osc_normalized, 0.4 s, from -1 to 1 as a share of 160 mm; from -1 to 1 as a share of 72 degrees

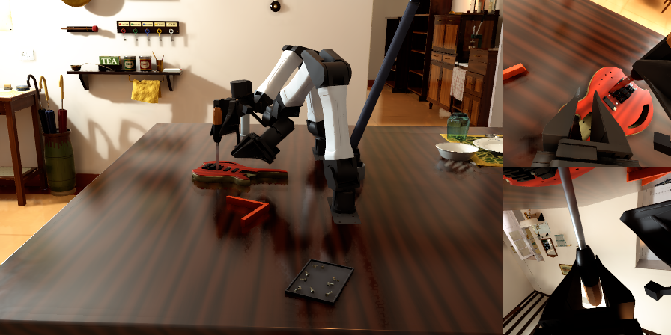R 433 28 908, 40 91 -8, -91 40 0, 29. L 371 77 857, 72 27 -63, 34 -94 -2, 24. Camera 263 1599 1262, 4 -96 -28, -100 -4 1

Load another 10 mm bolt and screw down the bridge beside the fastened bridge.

[0.005, 0.004, 0.008, -0.004, 0.005, -0.003, 0.49, 0.000, 0.000, 0.000, 0.000, 0.000, 0.000, 0.35]
